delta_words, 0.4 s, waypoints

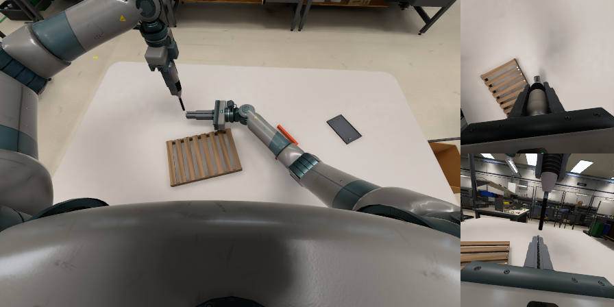R -185 615 472, -100 7 5, 5 0 100, 2. L -201 458 477, 0 100 0, 5 0 100, 36. Base. Camera 710, 0 91 42, 100 0 0

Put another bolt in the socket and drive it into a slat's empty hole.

R left 1 up 2 away 3 tipleft 1 open 2 L right 1 up 1 tipaway 0 close 35 B500500500
